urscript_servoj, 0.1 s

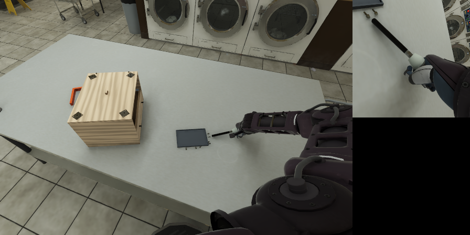R joints 41 72 -89 78 40 -36 58, 362 -503 12, -32 -18 -93, 90 -36 -24, 0, tips 30 53 86, 17 30 59, 4 29 59, -8 25 55, -18 24 54. Torso joints 743. Base. Head -26 51. Camera 119 -37 698, 56 -27 -78, -44 -90 0
servoj([0.7203, 1.2533, -1.5578, 1.3641, 0.6916, -0.6350, 1.0169])
rq_move(255)
set_thumb([0.030, 0.053, 0.086])
set_index([0.017, 0.030, 0.059])
set_middle([0.004, 0.029, 0.059])
set_ring([-0.008, 0.025, 0.055])
set_little([-0.018, 0.024, 0.054])
set_torso([0.743])
set_base([0.000, 0.000, 0.0000])
set_head([-0.4503, 0.8972])

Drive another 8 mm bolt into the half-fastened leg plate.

servoj([0.6624, 1.2600, -1.5303, 1.3889, 0.5219, -0.6010, 1.1714])
set_thumb([0.028, 0.056, 0.085])
set_index([0.018, 0.039, 0.046])
set_middle([0.004, 0.037, 0.049])
set_ring([-0.008, 0.035, 0.046])
set_little([-0.019, 0.033, 0.039])
set_base([0.000, 0.000, 0.0005])
set_head([-0.4484, 0.8970])
